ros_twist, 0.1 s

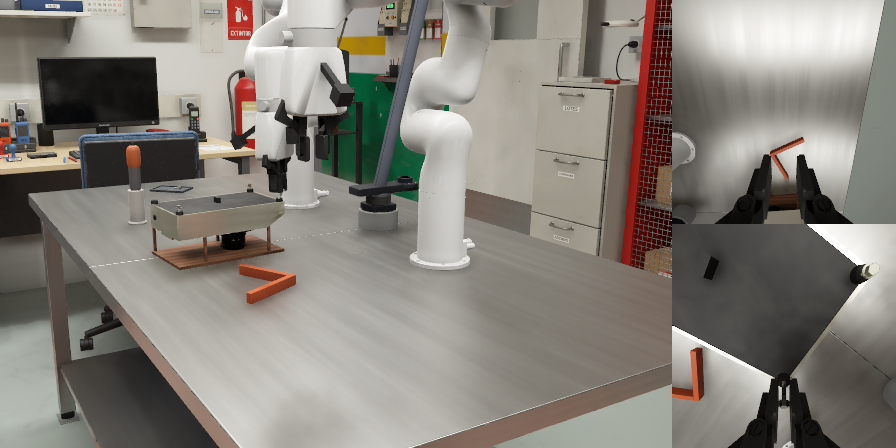R 315 80 159, -2 2 -100, -80 -60 0, 11. L 441 481 290, 0 0 -100, 100 0 0, 25. Camera 983 1499 439, -48 -84 -23, -87 50 0

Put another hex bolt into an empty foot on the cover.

right_twist: {linear: {x: 0.007, y: -0.010, z: -0.006}, angular: {x: 0.24, y: 0.16, z: 0.00}}
right_gripper: {position: 0.007}
left_twist: {linear: {x: 0.000, y: 0.000, z: 0.000}, angular: {x: 0.00, y: 0.00, z: 0.00}}
left_gripper: {position: 0.025}
